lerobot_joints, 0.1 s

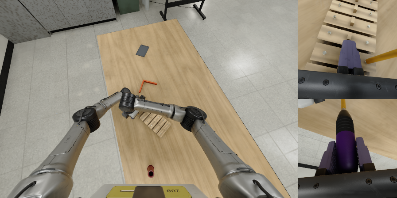R joints 46 2 -76 93 53 -99 117, 370 112 965, -10 6 -99, -57 -82 1, 32. L joints 46 15 -85 42 131 -77 57, 450 55 822, -52 -74 -43, -81 58 0, 0. Torso joints 491. Base. Head 0 69. Camera 217 0 1614, 37 0 -93, 0 -100 0
{"right_j1.pos": 46.3, "right_j2.pos": 1.7, "right_j3.pos": -76.0, "right_j4.pos": 93.2, "right_j5.pos": 52.5, "right_j6.pos": -98.5, "right_j7.pos": 117.2, "right_grip.pos": 34, "left_j1.pos": 46.1, "left_j2.pos": 14.9, "left_j3.pos": -85.0, "left_j4.pos": 42.1, "left_j5.pos": 131.2, "left_j6.pos": -77.4, "left_j7.pos": 57.0, "left_grip.pos": 0, "t1.pos": 490.7, "forward.pos": 0.0, "left.pos": 0.0, "turn_left.pos": 0.0, "pan.pos": 0.0, "tilt.pos": 68.5}

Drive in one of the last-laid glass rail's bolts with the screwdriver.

{"right_j1.pos": 46.0, "right_j2.pos": 2.4, "right_j3.pos": -75.3, "right_j4.pos": 93.3, "right_j5.pos": 53.2, "right_j6.pos": -97.8, "right_j7.pos": 116.3, "right_grip.pos": 0, "left_j1.pos": 45.9, "left_j2.pos": 15.0, "left_j3.pos": -85.3, "left_j4.pos": 42.2, "left_j5.pos": 130.8, "left_j6.pos": -76.9, "left_j7.pos": 57.1, "left_grip.pos": 0, "t1.pos": 490.0, "forward.pos": -0.1, "left.pos": -0.1, "turn_left.pos": 0.0, "pan.pos": 0.0, "tilt.pos": 68.5}
